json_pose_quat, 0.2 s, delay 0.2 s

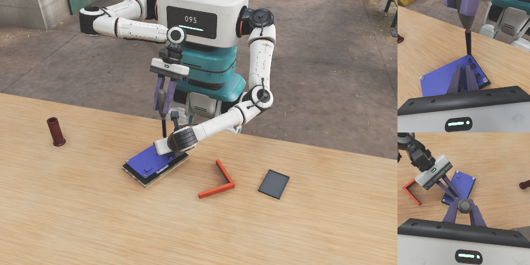R 406 3 188, 47 -4 -88, -8 -100 0, 30. L 454 35 52, -45 -55 -70, -77 64 -1, 14. Base. Camera 1254 525 893, -71 -31 -64, -41 91 1
{"right": {"position": [0.406, 0.003, 0.188], "rotation": [0.011, 0.969, -0.041, 0.243], "gripper": 0.030}, "left": {"position": [0.454, 0.035, 0.052], "rotation": [0.347, 0.392, -0.835, 0.168], "gripper": 0.014}, "base": [0.000, 0.000, 0.000]}

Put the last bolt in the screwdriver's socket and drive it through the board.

{"right": {"position": [0.407, 0.003, 0.186], "rotation": [0.009, 0.969, -0.041, 0.242], "gripper": 0.000}, "left": {"position": [0.454, 0.036, 0.049], "rotation": [0.345, 0.393, -0.836, 0.166]}}
